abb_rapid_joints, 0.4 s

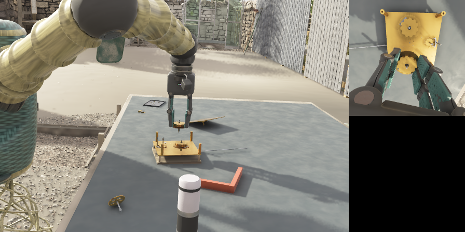R joints 158 63 26 126 -69 -76 -10, 553 -372 107, 0 0 -100, -81 58 0, 35. Torso joints 427. Camera -60 -1350 428, 50 83 -26, 86 -51 5
MoveAbsJ [158.2,62.8,25.7,126.0,-68.6,-76.5,-9.5], vmax, fine, tool0;
g_MoveTo 34.6;
Set_torso [427.2];

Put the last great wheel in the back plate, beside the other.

MoveAbsJ [156.7,63.5,25.8,126.5,-70.5,-75.9,-9.0], vmax, fine, tool0;
g_MoveTo 26.4;
